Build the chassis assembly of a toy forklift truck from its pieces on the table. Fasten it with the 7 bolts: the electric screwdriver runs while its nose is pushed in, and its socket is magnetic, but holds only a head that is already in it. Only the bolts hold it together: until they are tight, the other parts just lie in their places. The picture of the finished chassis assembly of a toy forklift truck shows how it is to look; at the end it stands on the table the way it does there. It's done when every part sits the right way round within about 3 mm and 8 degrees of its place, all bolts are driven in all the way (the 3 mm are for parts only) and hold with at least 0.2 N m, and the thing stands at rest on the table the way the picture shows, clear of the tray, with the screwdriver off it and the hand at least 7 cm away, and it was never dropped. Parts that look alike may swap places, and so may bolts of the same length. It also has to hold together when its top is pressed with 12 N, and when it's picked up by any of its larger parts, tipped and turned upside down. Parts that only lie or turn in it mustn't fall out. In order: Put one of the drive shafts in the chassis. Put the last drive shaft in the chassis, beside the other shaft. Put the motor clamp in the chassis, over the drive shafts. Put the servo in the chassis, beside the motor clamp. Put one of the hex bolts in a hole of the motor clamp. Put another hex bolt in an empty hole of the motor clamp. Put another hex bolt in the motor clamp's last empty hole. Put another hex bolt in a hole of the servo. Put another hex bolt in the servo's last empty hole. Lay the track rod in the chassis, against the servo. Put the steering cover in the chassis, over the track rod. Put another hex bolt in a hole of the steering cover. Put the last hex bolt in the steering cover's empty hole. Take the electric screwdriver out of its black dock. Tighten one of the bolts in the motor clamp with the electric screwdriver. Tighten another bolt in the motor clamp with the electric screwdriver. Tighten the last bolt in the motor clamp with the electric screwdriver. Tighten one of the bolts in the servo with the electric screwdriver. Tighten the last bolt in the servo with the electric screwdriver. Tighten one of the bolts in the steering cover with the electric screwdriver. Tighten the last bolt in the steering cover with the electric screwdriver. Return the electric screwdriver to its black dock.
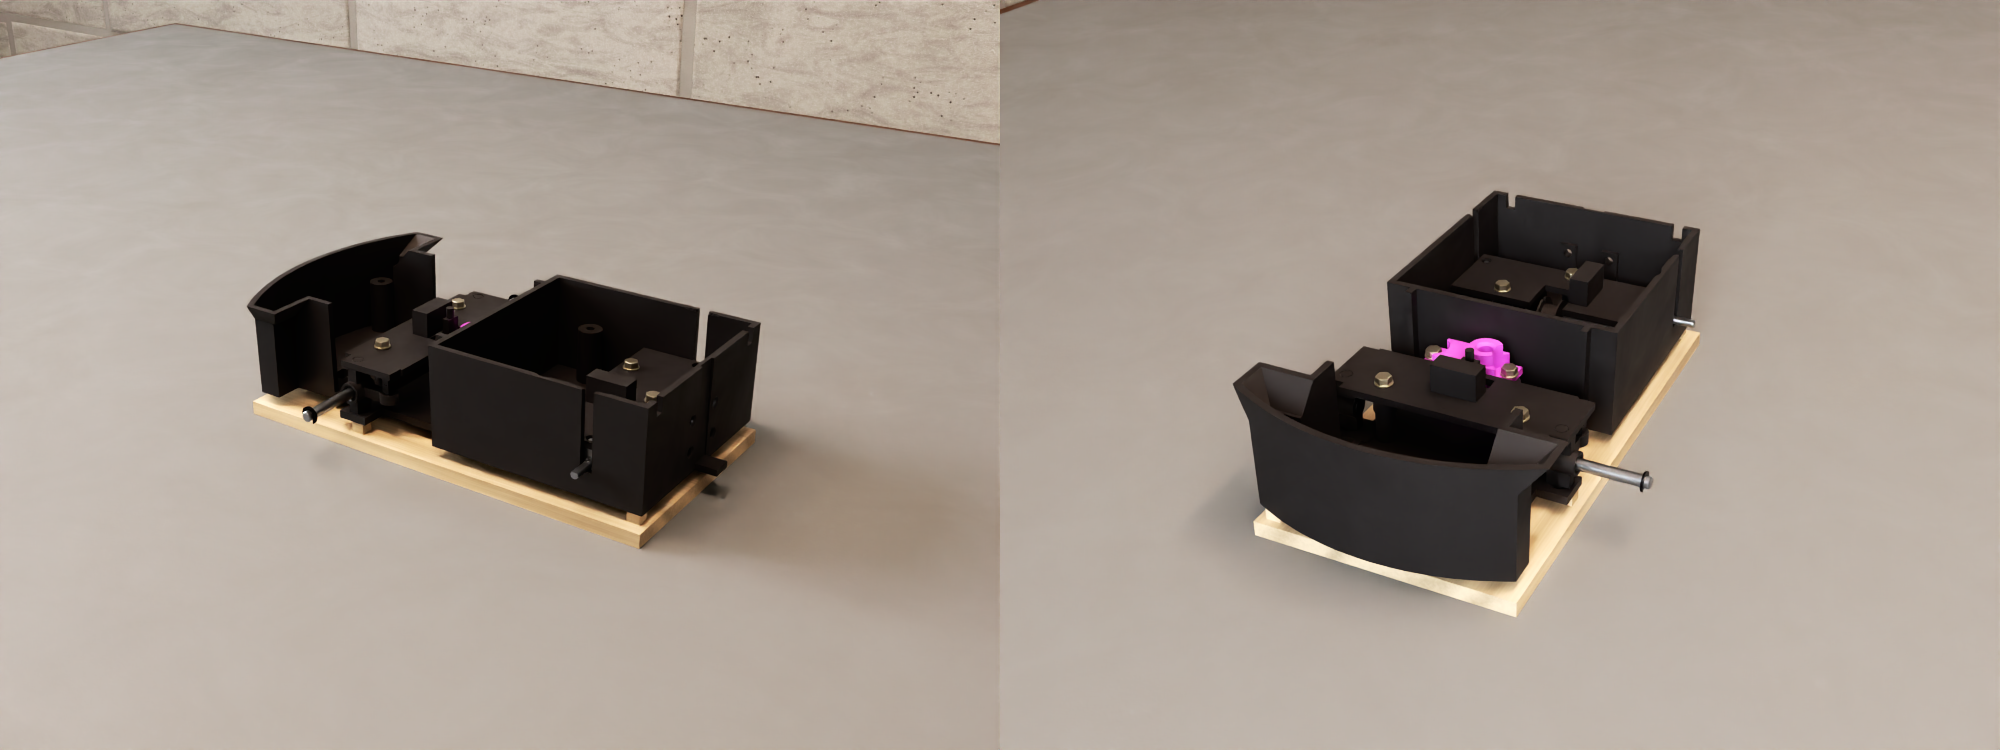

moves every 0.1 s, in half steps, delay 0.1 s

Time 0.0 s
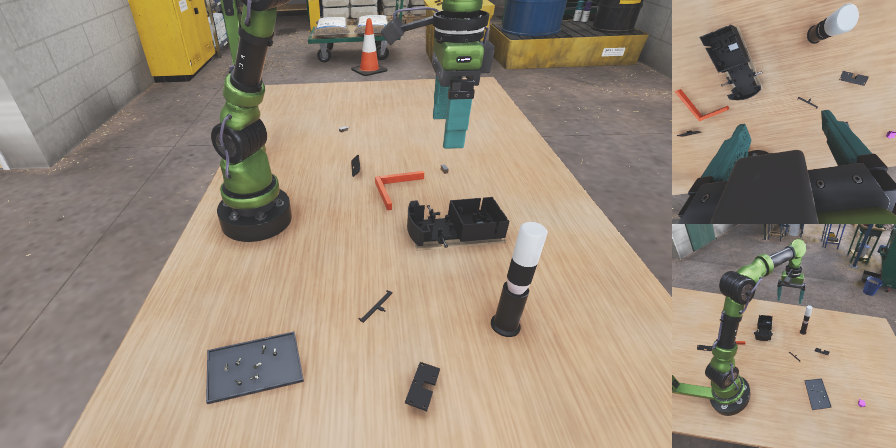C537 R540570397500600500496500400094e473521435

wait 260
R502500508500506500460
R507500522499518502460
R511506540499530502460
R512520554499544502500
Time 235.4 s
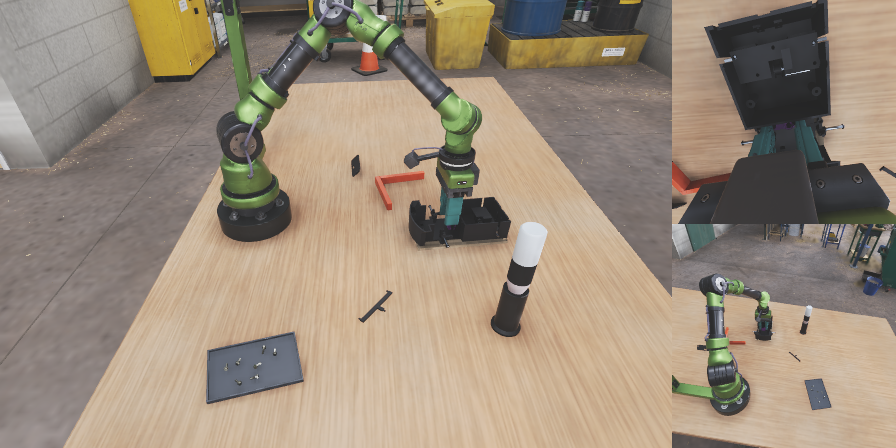C537 R556638432501600499507499400040e499538465

hold
hold
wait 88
R500498500
R500480500
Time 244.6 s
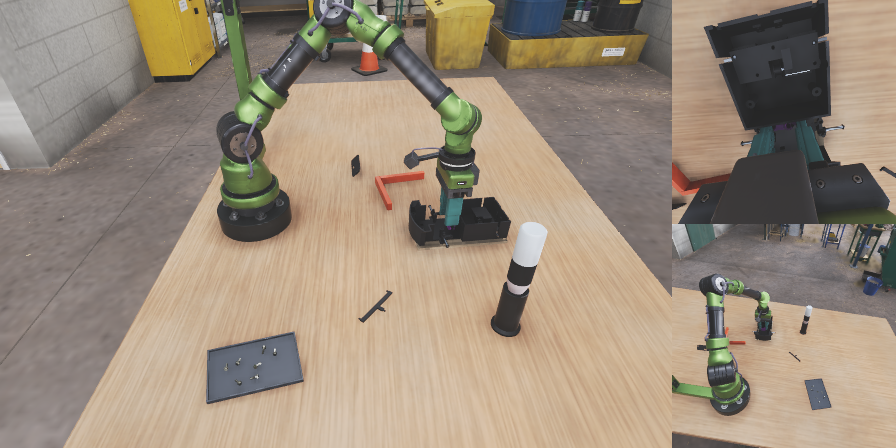C537 R556638432501600499507499400030e499538466

R501458498
R496454486502504501500e483484498
R486464470506512501500
R471478444512522502500
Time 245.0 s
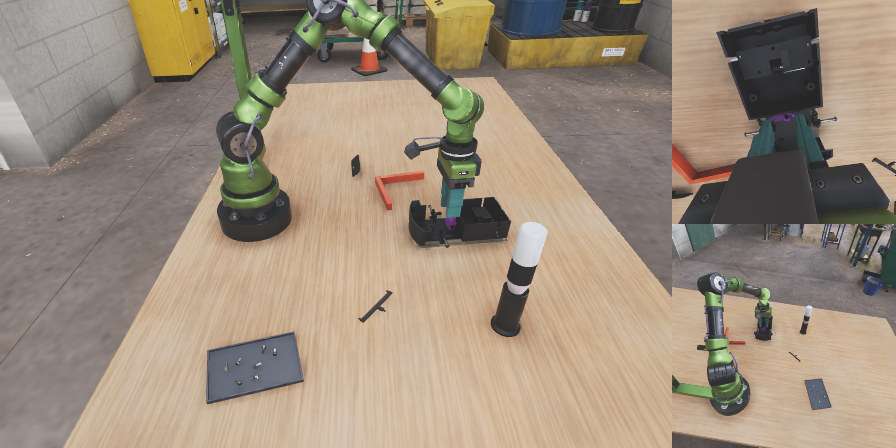C537 R555631431501600500506500400030e496536465

R457488418516530504496
R449494409520534506500
R447498408520536509500
R444500409519536510500
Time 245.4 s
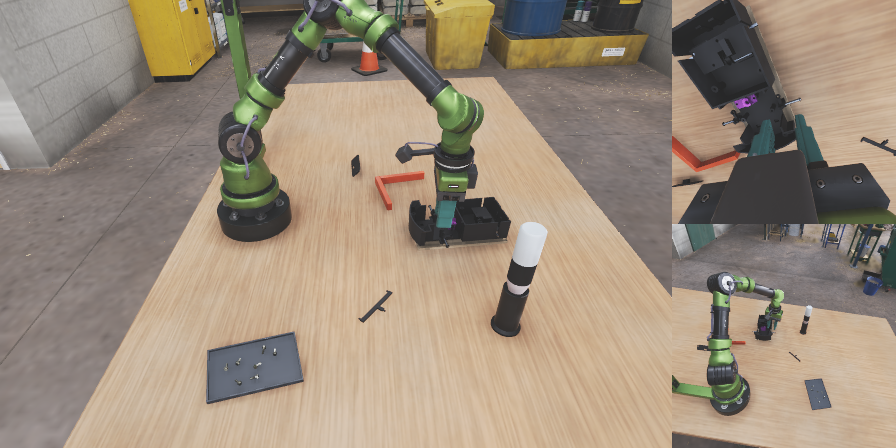C537 R547628416499599511485511402026e496534455

R440502409519536510500e517520434
R438504412519538510500
R437508419520538513500
R431508422519536515500
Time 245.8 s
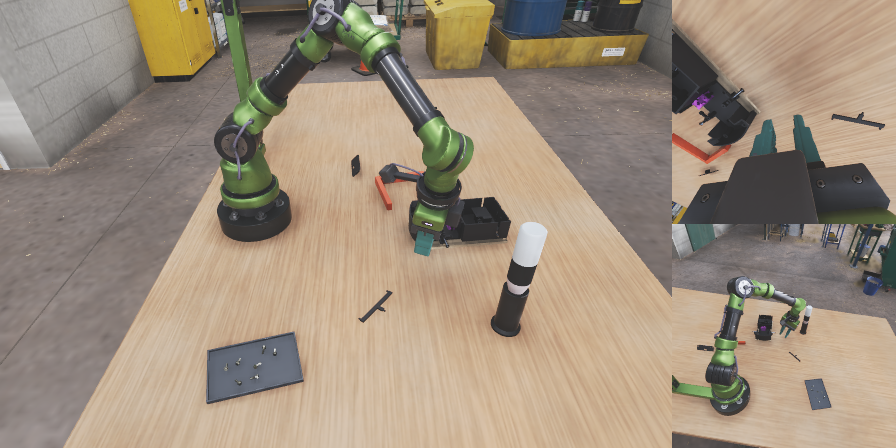C537 R533628394497596528455524414026e500539436

R424508425520536518500
R417508431519536519500
R413510433518534521500
R412510439518534521500e490540425
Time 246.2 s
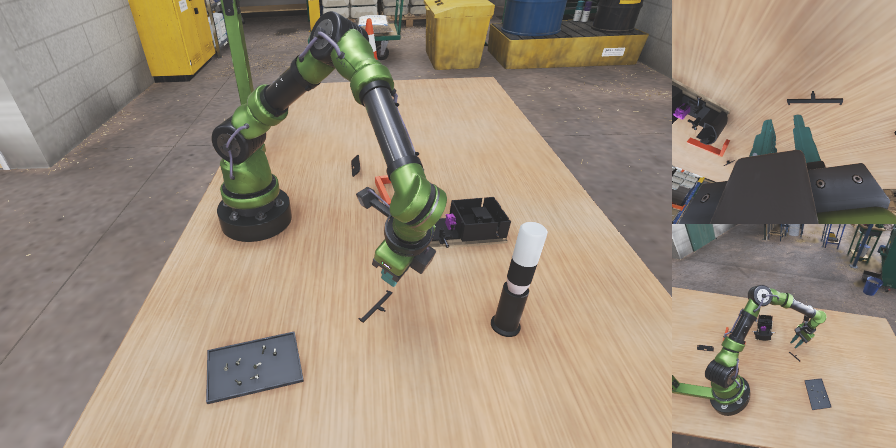C537 R516630379494590543430528434026e499546419

R414512445520534522500
R410512447519532524500
R403512448518532526500
R399514451517532527500
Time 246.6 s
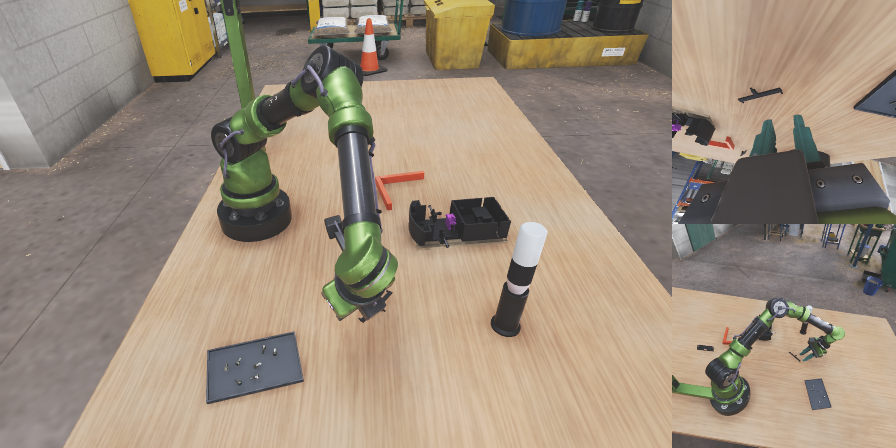C537 R499632368492583556414523454026e496553406

R401516452517530527500
R405520461517526527500
R411524471515524526500e457556445
R433524480510518519500
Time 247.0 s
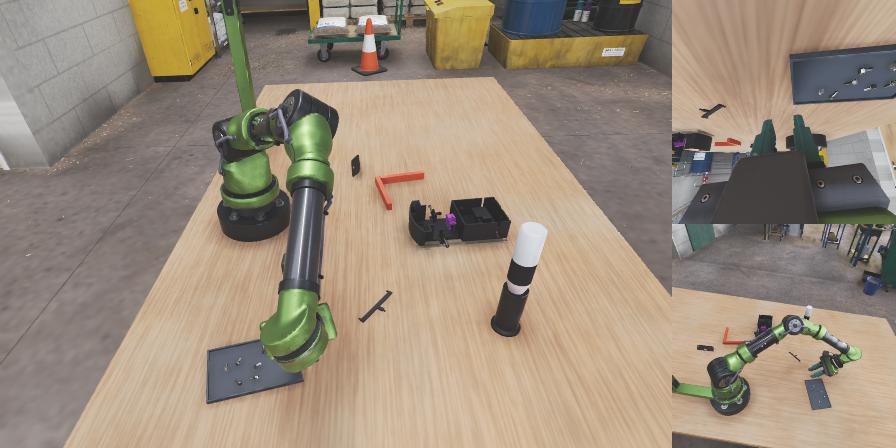C537 R476636357490571570402507479026e484566387

R456522488507510513500
R480514494503504506500
hold
R500500500
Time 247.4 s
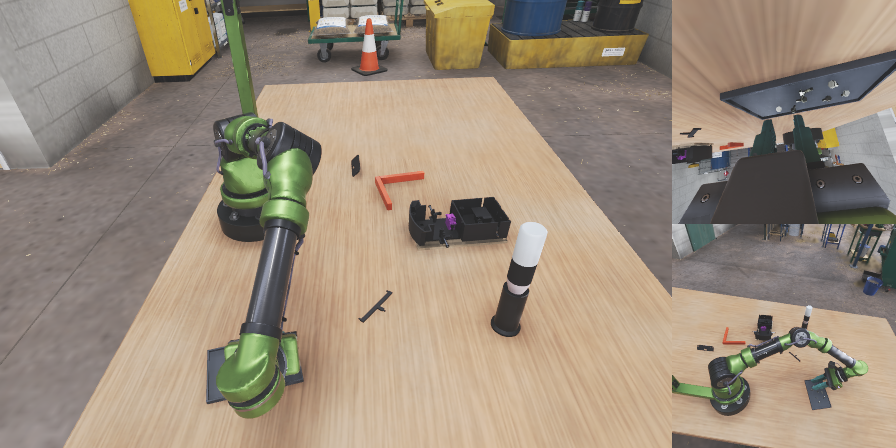C537 R468640355490567574401500486026e480571384

hold
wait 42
R500500500500500500487
R503506499
R507514499
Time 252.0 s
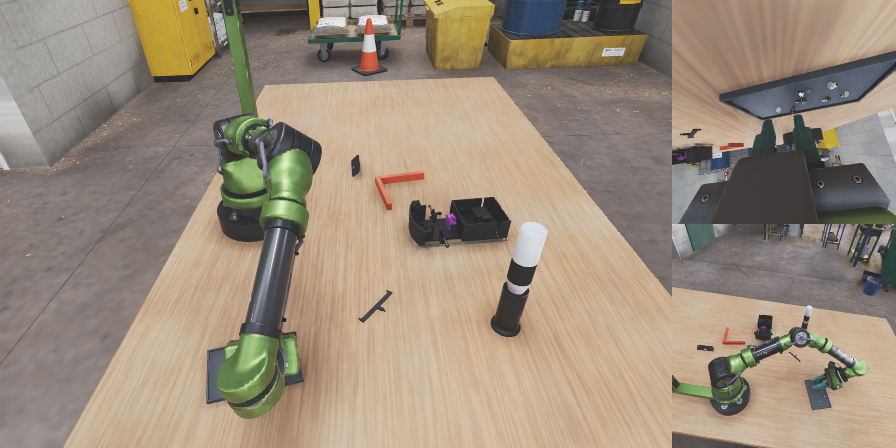C537 R468640355490567573401500486024e481571384

R506516501
R502510501
R498506499
R499506497500498500500
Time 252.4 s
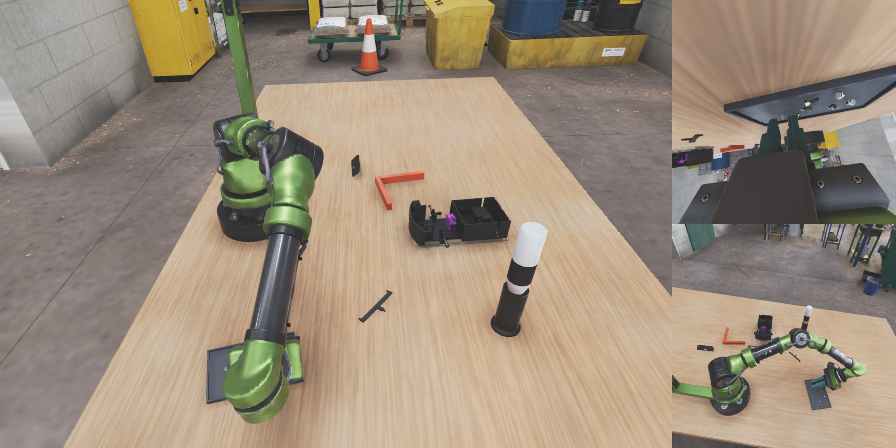C537 R469642355490567573401500486013e481572384

hold
hold
R500500500500500500487
hold
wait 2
